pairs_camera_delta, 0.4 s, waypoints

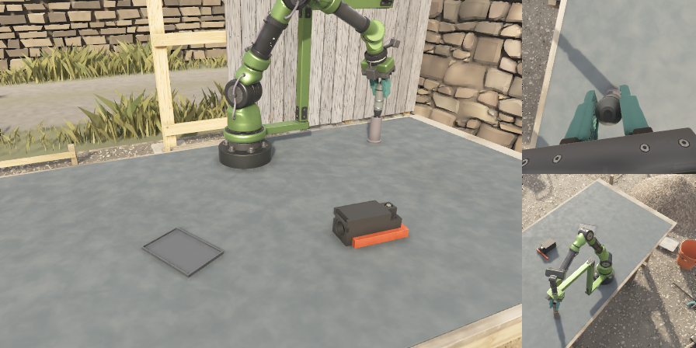R 406 -278 1324, 32 68 66, 70 30 -65, 30. Camera 493, -1 -90 -43

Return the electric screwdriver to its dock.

position x=+0 y=+11 z=+5 rotation rx=-0.3 ry=+0.2 rz=-0.4 grip=+20
